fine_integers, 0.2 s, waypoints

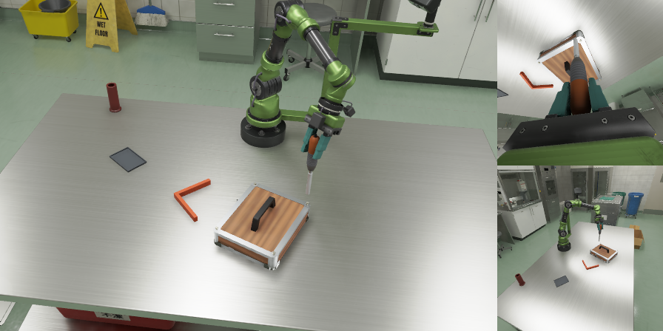R 403 162 251, 31 -26 -91, 64 77 0, 33. Camera 1494 81 1092, -76 -7 -64, -11 99 3
40253,16239,25077,9313,25806,-1953,3306

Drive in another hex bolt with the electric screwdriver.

40316,16252,25113,9312,25805,-1953,2308
